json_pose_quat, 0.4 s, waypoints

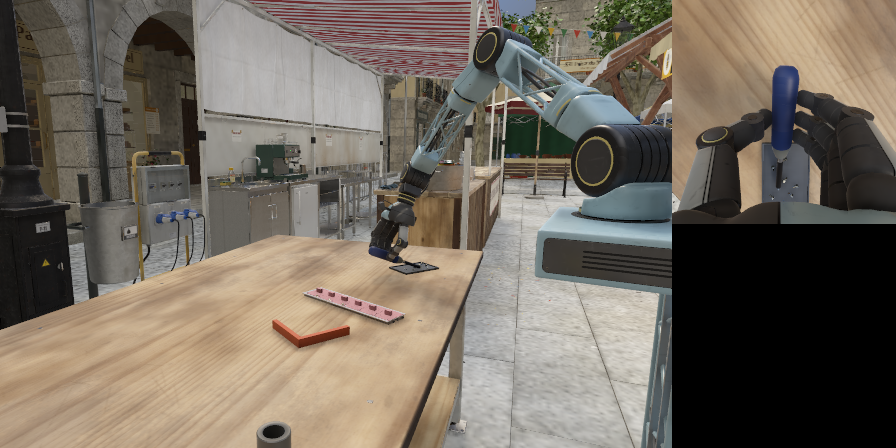R 699 -332 834, 21 34 -92, 86 -51 1, 25, tips 0 -26 175, 30 23 178, 0 22 178, -30 22 178. Base. Camera 82 1012 1177, 51 -84 -16, -86 -52 0
{"arm": {"position": [0.699, -0.332, 0.834], "rotation": [0.097, -0.851, -0.484, -0.179], "gripper": 0.025, "thumb": [0.000, -0.026, 0.175], "index": [0.030, 0.023, 0.178], "middle": [0.000, 0.022, 0.178], "ring": [-0.030, 0.022, 0.178]}, "base": [0.000, 0.000, 0.000]}

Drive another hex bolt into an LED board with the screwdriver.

{"arm": {"position": [0.692, -0.344, 0.834], "gripper": 0.011, "thumb": [0.000, -0.001, 0.164], "index": [0.030, 0.009, 0.174], "middle": [0.000, 0.010, 0.173], "ring": [-0.030, 0.007, 0.172]}}
